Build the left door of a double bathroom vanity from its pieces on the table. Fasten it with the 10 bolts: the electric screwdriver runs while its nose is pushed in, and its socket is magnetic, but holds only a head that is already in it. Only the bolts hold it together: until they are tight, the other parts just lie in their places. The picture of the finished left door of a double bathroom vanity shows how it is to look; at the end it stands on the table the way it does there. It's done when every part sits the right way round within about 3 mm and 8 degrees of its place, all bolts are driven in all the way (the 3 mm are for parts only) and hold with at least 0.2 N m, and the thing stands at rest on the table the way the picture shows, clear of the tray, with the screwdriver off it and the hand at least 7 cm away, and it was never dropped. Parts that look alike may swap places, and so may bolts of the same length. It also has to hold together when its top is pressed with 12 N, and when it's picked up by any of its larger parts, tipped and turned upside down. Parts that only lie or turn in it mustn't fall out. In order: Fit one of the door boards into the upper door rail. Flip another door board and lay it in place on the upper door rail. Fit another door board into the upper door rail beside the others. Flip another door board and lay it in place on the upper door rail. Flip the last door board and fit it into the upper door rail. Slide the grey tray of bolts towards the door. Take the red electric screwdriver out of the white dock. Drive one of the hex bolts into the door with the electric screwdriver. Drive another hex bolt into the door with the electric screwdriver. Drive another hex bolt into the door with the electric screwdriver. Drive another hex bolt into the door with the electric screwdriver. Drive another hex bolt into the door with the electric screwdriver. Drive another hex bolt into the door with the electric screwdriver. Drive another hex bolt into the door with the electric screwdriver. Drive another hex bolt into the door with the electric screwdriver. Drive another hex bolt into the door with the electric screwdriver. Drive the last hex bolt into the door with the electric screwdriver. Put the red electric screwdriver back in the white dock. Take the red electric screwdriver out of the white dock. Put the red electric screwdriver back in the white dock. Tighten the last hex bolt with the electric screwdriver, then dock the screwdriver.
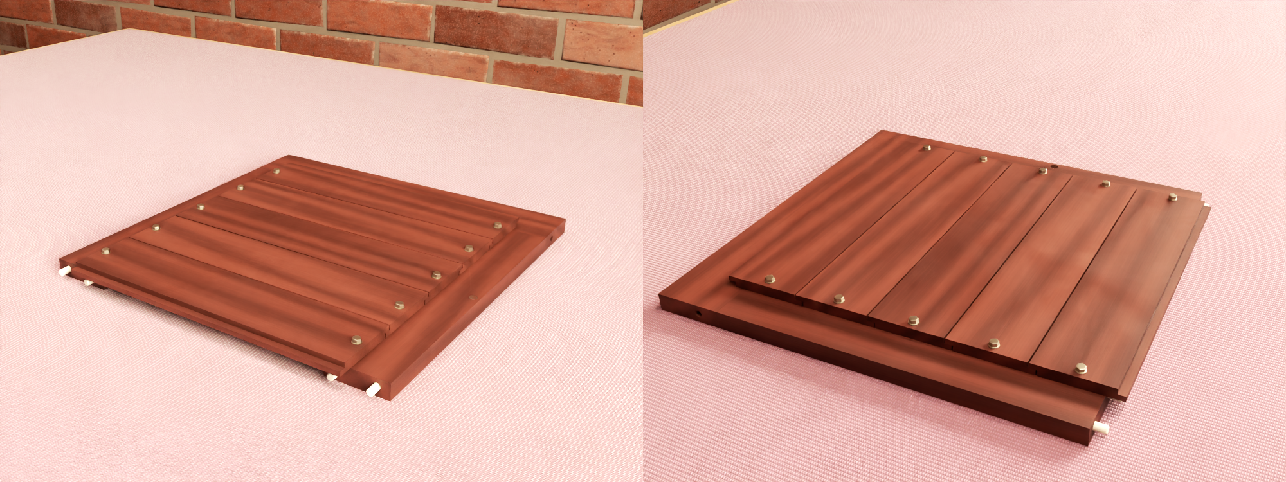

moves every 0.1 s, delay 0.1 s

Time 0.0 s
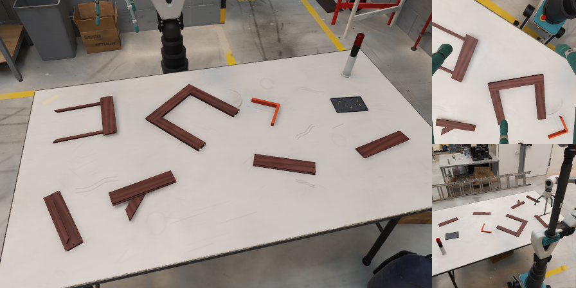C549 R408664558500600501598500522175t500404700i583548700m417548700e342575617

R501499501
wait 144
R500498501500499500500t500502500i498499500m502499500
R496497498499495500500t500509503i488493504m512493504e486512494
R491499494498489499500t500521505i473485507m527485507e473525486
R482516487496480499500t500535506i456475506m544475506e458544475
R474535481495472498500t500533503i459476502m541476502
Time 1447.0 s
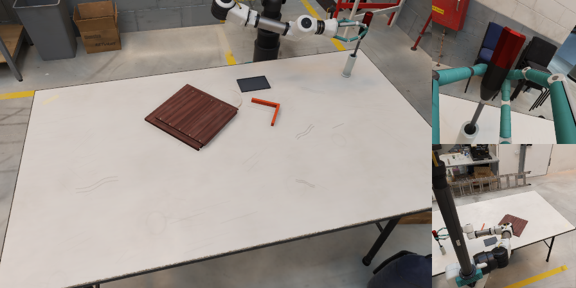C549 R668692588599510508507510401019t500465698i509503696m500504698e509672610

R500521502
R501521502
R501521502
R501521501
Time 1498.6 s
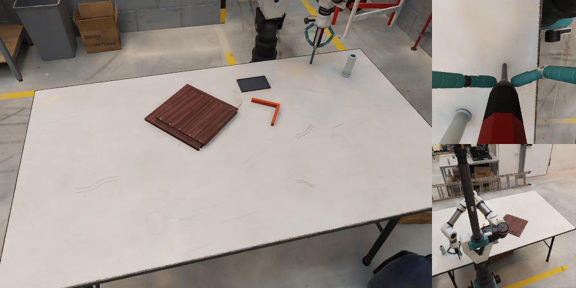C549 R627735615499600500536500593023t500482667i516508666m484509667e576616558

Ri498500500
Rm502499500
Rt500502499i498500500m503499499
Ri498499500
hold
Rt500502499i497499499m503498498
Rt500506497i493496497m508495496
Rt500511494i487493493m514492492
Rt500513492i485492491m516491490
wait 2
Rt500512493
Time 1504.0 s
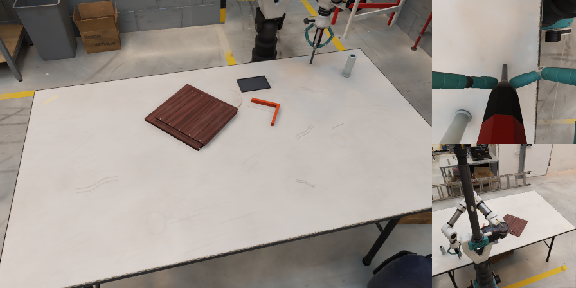C549 R626735615499600500536501593018t500485666i513508666m486508666e576616558

R494473497
R486464492500499500500
R476464486500497500500
R462474478500493500500
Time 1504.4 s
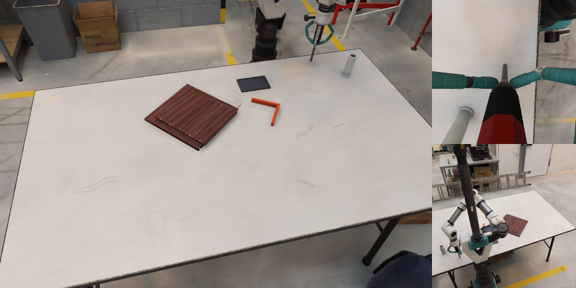C549 R625729614500600500536500593018t500485666i513508666m486508666e572612557

R451484471500491500500
R443493466500489500500
R441496464500489500500
R440497464500488500500
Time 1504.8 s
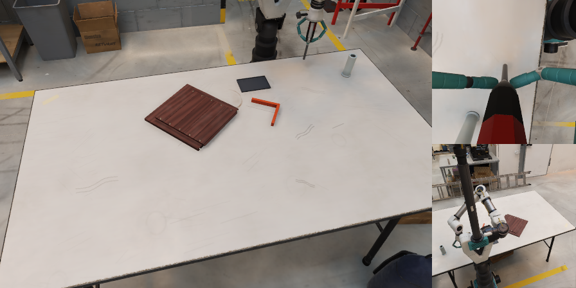C549 R611723606500600500528500596018t500485666i513508666m486508666e554608550

R440498464500488501500e419501486
R441498465499488501500
R442498465499488501500
R442498465499489501500
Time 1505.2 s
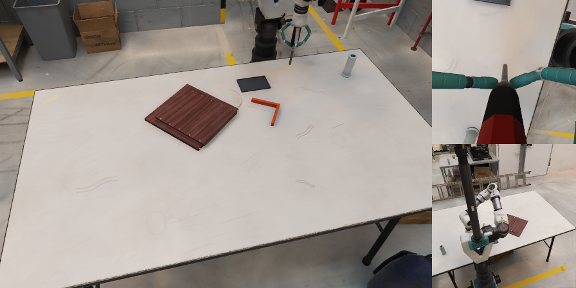C549 R591723594501600500515500599018t500485666i513508666m486508666e528608545

R442499465499489501500m517491490e405511510
R441499465500489501500
R441498466500488500500e404515526
R442498466499488500500e403522534
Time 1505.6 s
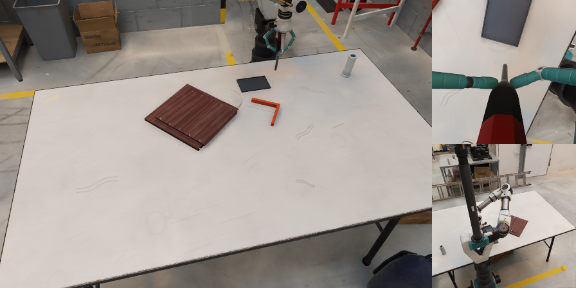C549 R569723581501600500501500600018t500485666i513508666m486508666e490613550

R441498467499488500500e405533541
R441500467499488501500e409544547
R441499464499488501500e414549554
R440499464499488501500
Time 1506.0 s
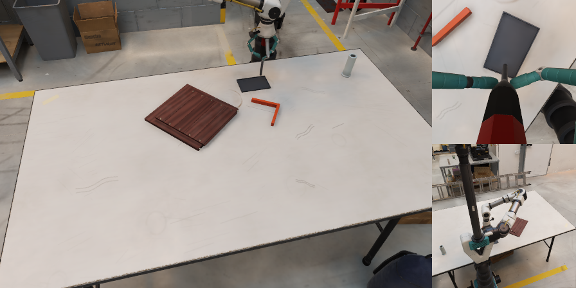C549 R552723572502600500489500599018t500485666i513508666m486508666e468621560

R440497464499488501500
R440498464499489501500m517491489
R442497464499488501500
R442498463499488501500
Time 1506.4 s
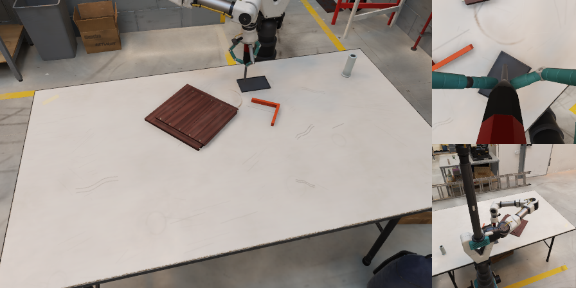C549 R533723561502600500476500597018t500485666i513509666m486508666e446634579

R442497464499488501500t500511495
R441498465499488501500
R441497465499488501500e483524537
R441498465499488501500i485492491
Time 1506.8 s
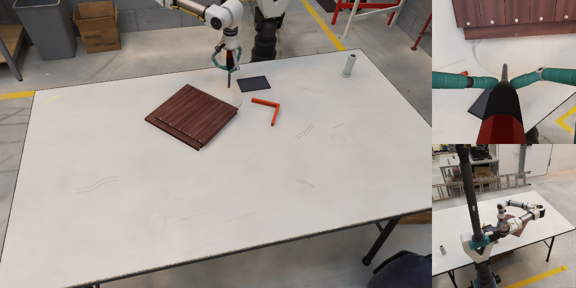C549 R513723549502600500464501593018t500485666i513509666m486508666e436642595

R442498465499489501500t500510494
R442498464499489501500
R443498465499488501500
R443498465499488501500
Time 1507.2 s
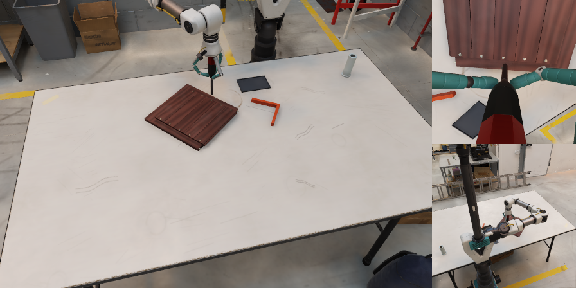C549 R494723538502600500452501588018t500485666i513509666m486508666e433648604

R443498465499488500500
R445498467499489500500
R448498469499490500500
R452498472499491501500
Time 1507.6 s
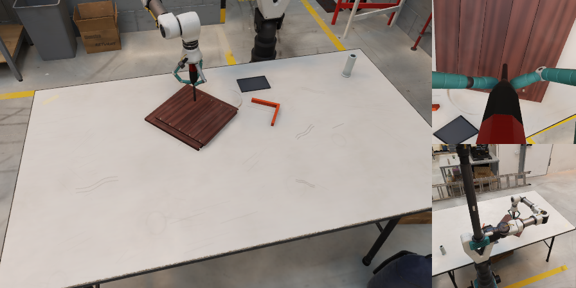C549 R475723527503600500441502581018t500485666i513509666m486508666e432649605

R456499474499491501500i486492491
R459499475499492501500
R461498476499492501500
R462498477499493501500
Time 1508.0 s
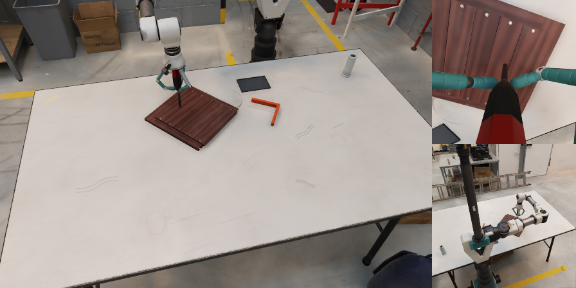C549 R460724518503600500433502574018t500485666i513509666m487508666e433648603

R463498478499493501500
R465498479499493501500
R469499482499494501500
R479498488
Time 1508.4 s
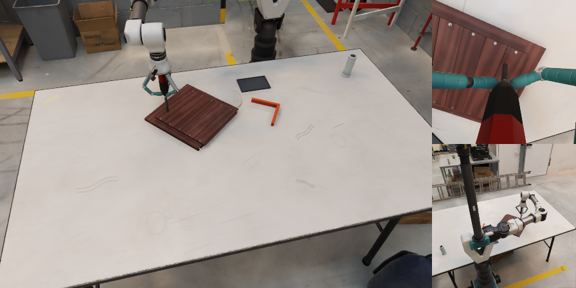C549 R447724510503600500427502569018t500485666i513509666m487508666e435646599

hold
hold
hold
hold
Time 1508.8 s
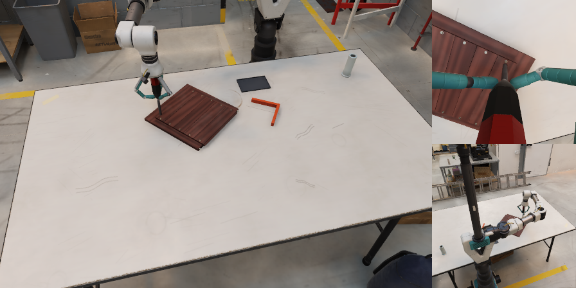C549 R441724507503600500425502566018t500485666i513509666m487508666e436645596

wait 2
Ri486491491
R501497502500499500500
hold
Rm517492489
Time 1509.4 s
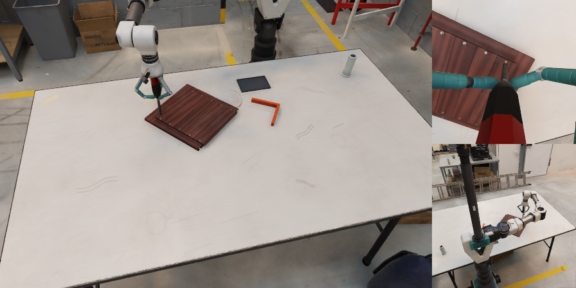C549 R441724507502600500425502566018t500485666i513508666m487508666e436645596

hold
hold
hold
hold
hold
hold
Rm517491489
hold
hold
Ri486492491
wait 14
Ri487491492
hold
hold
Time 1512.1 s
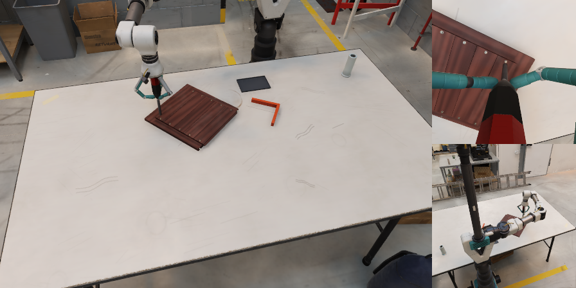C549 R441724507502600500425502566018t500485666i513508666m487508666e436645596

Rt500511493
R501499501
R500503500
R499507500
R499509500
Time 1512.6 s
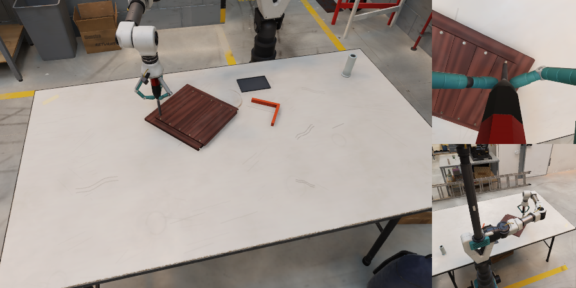C549 R441725507502600500425502566018t500485666i513508666m487508666e436645596

R500508501
R501504501
hold
hold
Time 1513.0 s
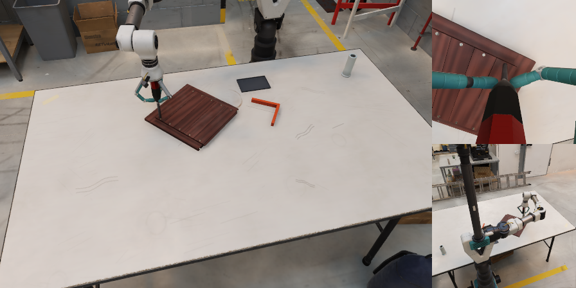C549 R441728506502600500425502566018t500485666i513508666m487508666e436646596

R501498502
hold
Rm516490489
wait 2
R501499502
R501500501
